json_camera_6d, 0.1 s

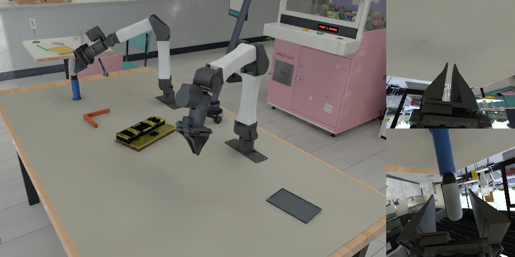R -590 -305 1789, -88 43 22, -1 44 -90, 75. L 12 77 1163, -25 95 16, 69 29 -66, 13. Camera 723, 3 -89 -45
{"right": {"position": [-0.590, -0.305, 1.789], "rotation": [0.482, 0.787, 0.385, -0.011, 0.445, -0.896], "gripper": 0.075}, "left": {"position": [0.012, 0.077, 1.163], "rotation": [0.674, 0.056, 0.736, 0.694, 0.294, -0.658], "gripper": 0.013}}

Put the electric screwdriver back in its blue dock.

{"right": {"position": [-0.564, -0.310, 1.786], "rotation": [0.469, 0.793, 0.388, -0.007, 0.443, -0.896], "gripper": 0.075}, "left": {"position": [0.012, 0.077, 1.163], "rotation": [0.673, 0.053, 0.738, 0.695, 0.294, -0.656], "gripper": 0.013}}
